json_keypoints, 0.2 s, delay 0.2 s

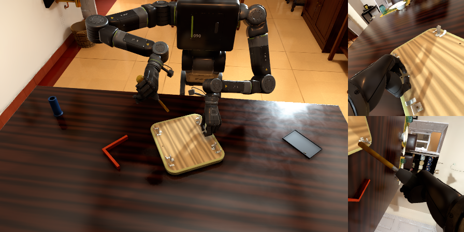R 497 -263 270, 48 -70 -54, 85 52 8, 0, tips 16 52 119, 25 50 126, 5 39 119, -10 38 73, -22 37 70. L 434 17 33, 9 -24 -97, -94 -34 0, 1, tips 17 -35 106, 18 -59 108, 7 -44 74, -10 -40 66, -22 -39 60. Base. Camera 1299 -29 943, -73 -8 -68, -10 99 -1
{"right": {"points": [439.8, -179.5, 334.2, 488.5, -268.3, 269.1, 505.5, -258.0, 270.8], "thumb": [16.1, 52.1, 119.1], "index": [24.7, 50.5, 125.8], "middle": [5.0, 38.8, 119.2], "ring": [-9.8, 38.3, 73.1], "little": [-21.8, 36.5, 70.5]}, "left": {"points": [423.1, 45.0, 149.1, 424.1, 12.9, 33.0, 444.0, 20.2, 33.1], "thumb": [17.5, -35.3, 106.4], "index": [18.5, -59.3, 108.1], "middle": [6.7, -43.5, 73.8], "ring": [-9.9, -40.1, 66.2], "little": [-21.6, -38.9, 60.0]}, "base": [0.0, 0.0, 0.000]}

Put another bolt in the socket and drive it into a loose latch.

{"right": {"points": [439.7, -179.0, 335.7, 488.2, -267.4, 269.9, 505.2, -257.1, 271.6], "thumb": [27.3, 69.2, 109.0], "index": [17.7, 30.3, 116.1], "middle": [5.0, 37.6, 118.5], "ring": [-10.0, 39.9, 65.6], "little": [-21.4, 38.7, 59.6]}, "left": {"points": [423.3, 43.7, 139.2, 424.4, 11.4, 23.2, 444.6, 18.9, 23.3], "thumb": [17.4, -35.3, 106.4], "index": [18.5, -59.4, 108.0], "middle": [6.6, -43.6, 73.2], "ring": [-9.9, -40.5, 65.6], "little": [-21.5, -38.9, 60.1]}, "base": [0.0, 0.1, 0.000]}
